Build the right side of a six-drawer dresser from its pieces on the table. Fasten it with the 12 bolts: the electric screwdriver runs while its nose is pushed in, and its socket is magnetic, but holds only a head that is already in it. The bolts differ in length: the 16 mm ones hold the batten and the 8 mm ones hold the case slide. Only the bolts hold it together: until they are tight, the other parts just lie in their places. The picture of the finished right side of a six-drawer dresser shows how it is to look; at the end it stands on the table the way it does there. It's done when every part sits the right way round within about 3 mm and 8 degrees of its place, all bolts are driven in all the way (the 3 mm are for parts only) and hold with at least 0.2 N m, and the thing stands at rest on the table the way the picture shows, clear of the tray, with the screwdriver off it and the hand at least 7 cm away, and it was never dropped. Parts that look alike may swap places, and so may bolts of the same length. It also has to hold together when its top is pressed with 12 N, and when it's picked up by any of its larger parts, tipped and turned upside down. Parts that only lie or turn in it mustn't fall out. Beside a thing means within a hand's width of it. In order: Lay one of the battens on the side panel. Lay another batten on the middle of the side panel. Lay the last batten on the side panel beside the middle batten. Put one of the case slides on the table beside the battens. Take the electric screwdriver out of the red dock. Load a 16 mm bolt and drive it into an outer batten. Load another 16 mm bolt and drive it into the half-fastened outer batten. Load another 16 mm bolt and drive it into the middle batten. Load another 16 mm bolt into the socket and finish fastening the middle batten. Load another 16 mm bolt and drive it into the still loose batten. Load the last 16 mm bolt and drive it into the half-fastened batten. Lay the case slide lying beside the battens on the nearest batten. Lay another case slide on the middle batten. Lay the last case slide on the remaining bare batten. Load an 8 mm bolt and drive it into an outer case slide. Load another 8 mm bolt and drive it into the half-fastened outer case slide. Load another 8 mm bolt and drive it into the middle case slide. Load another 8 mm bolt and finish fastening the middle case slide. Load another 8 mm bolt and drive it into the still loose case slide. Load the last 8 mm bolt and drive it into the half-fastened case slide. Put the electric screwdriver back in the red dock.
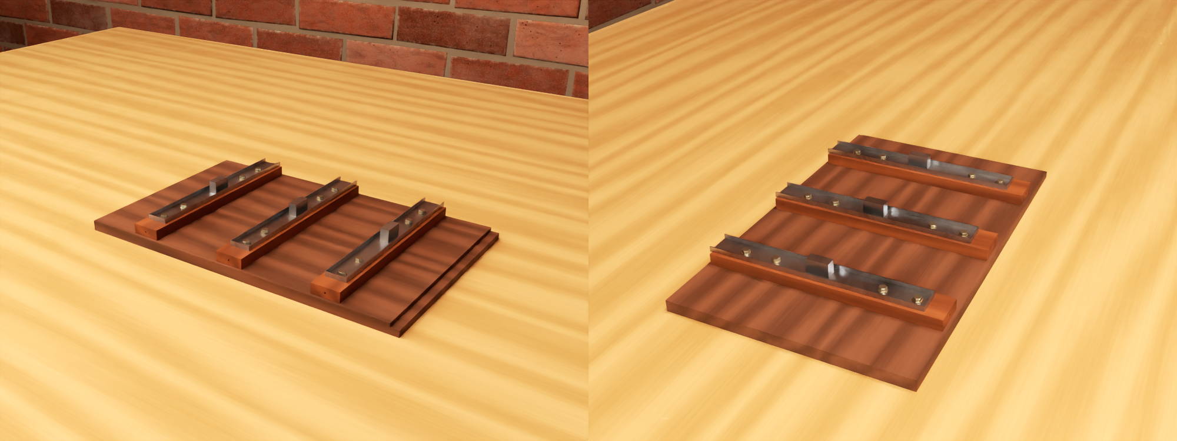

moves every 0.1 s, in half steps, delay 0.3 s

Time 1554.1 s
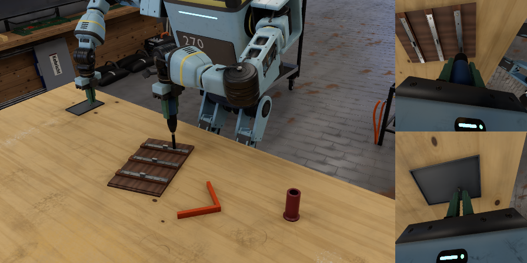C530 R377704678500600500559500581008e400592725 L474669575501600500563500577035e530618522

L498500498
L502500496
L502500502
L500502506500500500500
L498502502
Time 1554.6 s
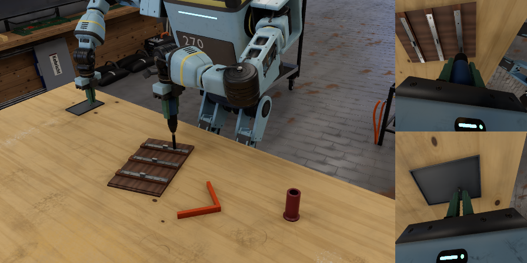C530 R377704678500600500559500581008e400592725 L475669574500600500563500577035e531619522

L496502496
hold
hold
hold
hold
